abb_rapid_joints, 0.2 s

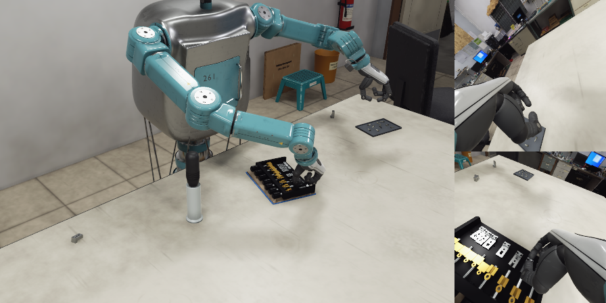R joints 78 6 -82 47 96 -67 -30, 539 -11 17, -35 -12 -93, 33 91 -25, 0, tips 18 37 106, 19 57 107, 6 45 63. L joints 51 66 -39 118 40 -95 76, 501 401 161, 0 0 -100, -77 -64 0, 7, tips 18 -32 106, 18 -63 108, 6 -44 75. Torso joints 254. Base. Camera 1320 -1025 823, -65 59 -48, 67 74 0
T_ROB_R: MoveAbsJ [78.0,6.3,-82.4,46.7,96.2,-66.7,-29.6], vmax, fine, tool0;
T_ROB_R: g_MoveTo 0.0;
T_ROB_R: Set_thumb [18.2,37.1,106.2];
T_ROB_R: Set_index [18.7,57.3,107.3];
T_ROB_R: Set_middle [6.3,44.9,62.8];
T_ROB_L: MoveAbsJ [51.2,66.2,-39.1,118.3,39.6,-95.1,76.3], vmax, fine, tool0;
T_ROB_L: g_MoveTo 6.5;
T_ROB_L: Set_thumb [17.9,-31.7,106.2];
T_ROB_L: Set_index [18.0,-62.7,108.1];
T_ROB_L: Set_middle [6.1,-43.7,74.5];
Set_torso [254.2];
Set_base [0.0,0.0,0.0];

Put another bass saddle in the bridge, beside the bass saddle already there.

T_ROB_R: MoveAbsJ [77.9,6.0,-82.4,46.3,96.2,-66.6,-29.8], vmax, fine, tool0;
T_ROB_R: g_MoveTo 0.4;
T_ROB_R: Set_thumb [18.3,43.1,103.2];
T_ROB_R: Set_index [19.0,52.9,104.8];
T_ROB_R: Set_middle [6.3,44.2,63.0];
T_ROB_L: MoveAbsJ [51.3,66.2,-39.1,118.3,39.6,-95.1,76.3], vmax, fine, tool0;
T_ROB_L: g_MoveTo 6.7;
T_ROB_L: Set_thumb [17.9,-31.5,106.2];
T_ROB_L: Set_index [18.0,-62.6,108.1];
T_ROB_L: Set_middle [6.0,-43.7,74.6];
Set_base [-0.1,-0.1,0.0];
